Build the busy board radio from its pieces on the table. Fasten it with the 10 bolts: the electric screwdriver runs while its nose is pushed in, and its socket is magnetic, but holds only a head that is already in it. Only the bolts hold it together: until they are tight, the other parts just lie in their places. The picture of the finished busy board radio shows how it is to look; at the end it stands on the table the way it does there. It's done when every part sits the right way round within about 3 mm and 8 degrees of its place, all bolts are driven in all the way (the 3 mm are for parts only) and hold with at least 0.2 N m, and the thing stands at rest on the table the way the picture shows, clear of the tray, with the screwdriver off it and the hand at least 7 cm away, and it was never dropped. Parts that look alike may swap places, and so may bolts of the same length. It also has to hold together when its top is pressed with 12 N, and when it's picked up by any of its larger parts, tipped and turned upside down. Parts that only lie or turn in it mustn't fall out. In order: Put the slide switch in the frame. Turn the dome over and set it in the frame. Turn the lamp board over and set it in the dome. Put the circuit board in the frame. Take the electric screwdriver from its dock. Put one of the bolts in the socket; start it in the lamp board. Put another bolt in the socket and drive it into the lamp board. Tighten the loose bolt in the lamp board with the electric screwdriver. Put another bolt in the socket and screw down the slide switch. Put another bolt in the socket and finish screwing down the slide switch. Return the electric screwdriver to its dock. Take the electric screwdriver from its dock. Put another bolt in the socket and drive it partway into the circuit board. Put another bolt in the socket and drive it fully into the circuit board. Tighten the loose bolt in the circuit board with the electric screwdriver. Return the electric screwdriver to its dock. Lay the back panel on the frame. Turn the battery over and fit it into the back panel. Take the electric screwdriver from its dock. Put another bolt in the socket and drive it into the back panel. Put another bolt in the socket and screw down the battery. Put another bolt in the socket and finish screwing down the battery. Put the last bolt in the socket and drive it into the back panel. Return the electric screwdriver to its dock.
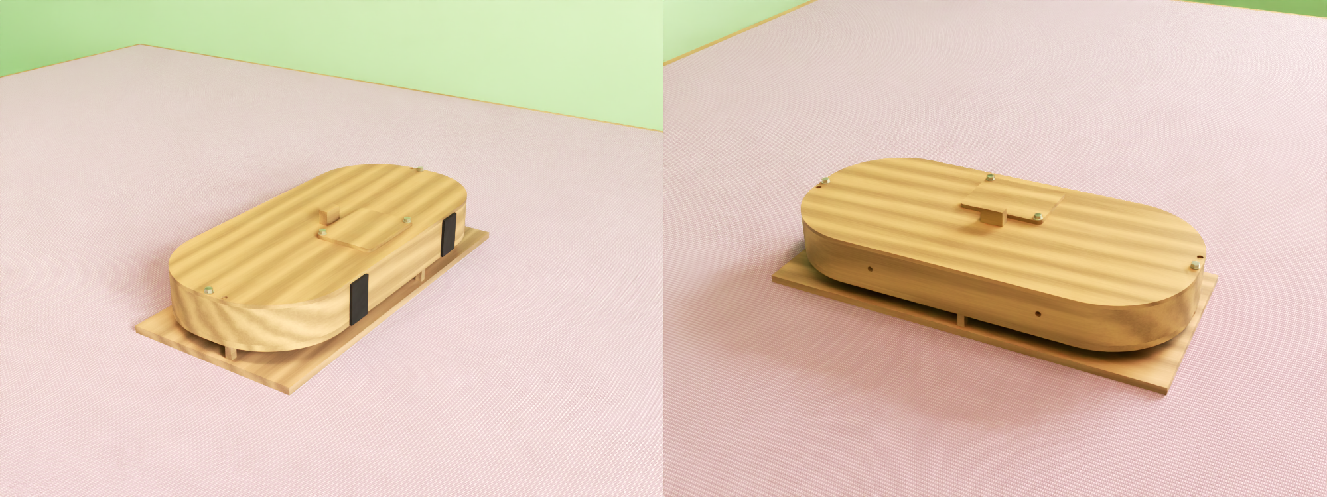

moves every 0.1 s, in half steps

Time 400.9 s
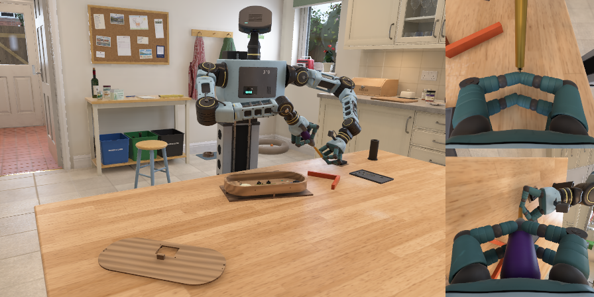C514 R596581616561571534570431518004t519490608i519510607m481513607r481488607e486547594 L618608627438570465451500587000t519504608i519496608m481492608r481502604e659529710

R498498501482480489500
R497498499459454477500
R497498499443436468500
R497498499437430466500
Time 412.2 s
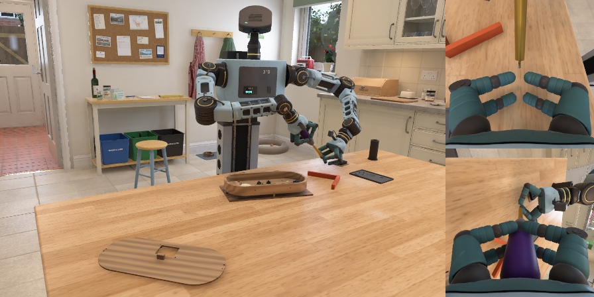C514 R594579615561571534570431518004t519490608i519510607m481512607r481488607e484546593 L618608627438570465451500587010t519513609i519487609m481487609r481513609e659529710

Rm500485488
R496496500
hold
hold
hold
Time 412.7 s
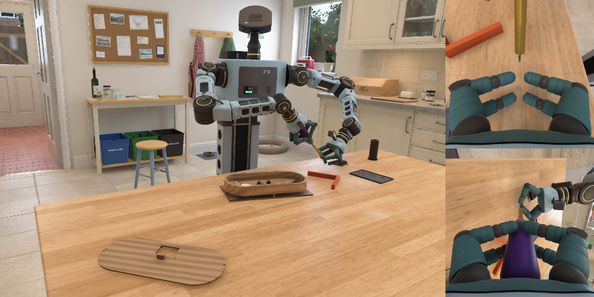C514 R593578614561571535570431518004t519490608i519510607m481512607r481488607e484546593 L618608627438570465451500587010t519513609i519487609m481487609r481513609e659529710

hold
hold
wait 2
R495494498 L499498503
R487490493499502503500 L505492504502498499500
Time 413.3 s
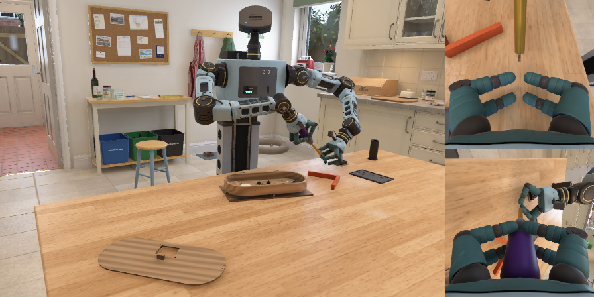C514 R593578614561571535570431518004t519490608i519510607m481512607r481488607e484546593 L618608627438570465451500587010t519513609i519487609m481487609r481513609e659529710

R477480483500504509500 L515486503506494499500i500501499m500501499r500498499
R461468471502510515500 L530482497516486496500t500498499i500504498m500504498r500496498
R447454454503514521500 L549482486527476494500t500496497i500507496m500507496r500493496
R433446441504520528500 L568486471540460489500t500499501i500500501m500500501r500501501
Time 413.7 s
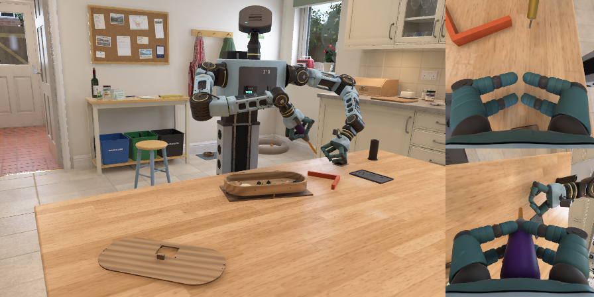C514 R588573610558575532575436514004t519490608i519510607m481512607r481488607e481542591 L623606626441574466445494583006t519511608i519489607m481490607r481510608e660526710

R424446430502522531500 L582490458549446486500t500501501
R417454422501524534500e465444483 L591490446556434482500
R415468417501526534500 L596492439557426479500r500502501e495560443
R412480417501528534500 L596496434555420476500
